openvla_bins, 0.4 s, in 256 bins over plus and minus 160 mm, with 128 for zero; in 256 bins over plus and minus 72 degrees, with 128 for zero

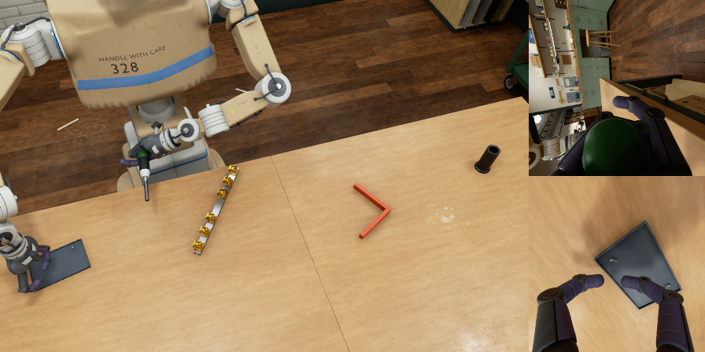R -574 256 1166, 4 59 81, 17 -80 58, 22, tips 0 -25 130, 0 13 131. L -419 -43 1320, -90 37 22, 37 43 82, 0, tips 0 2 139, 0 18 63. Base. Camera 1131, 1 -59 -81

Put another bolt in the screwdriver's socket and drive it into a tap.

121 133 130 129 120 122 0 128 136 125 128 116 121 130 128 138 124 132 130 0 128 128 128 128 128 128 128 128 128
